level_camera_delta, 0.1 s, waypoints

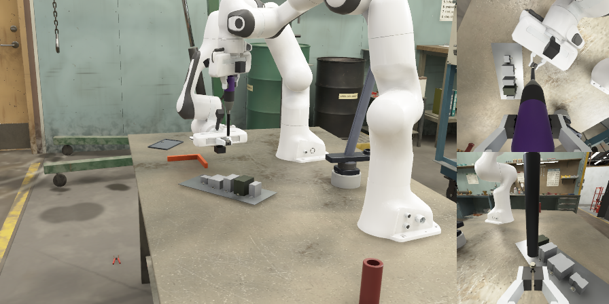R 2 461 1739, 40 0 -92, -92 0 -40, 3. L 9 251 1728, -1 100 1, 58 0 82, 37. Camera 1346, 0 27 96, 100 -1 0

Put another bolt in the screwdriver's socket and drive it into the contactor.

R500500501501500500503 L500499500499500500463
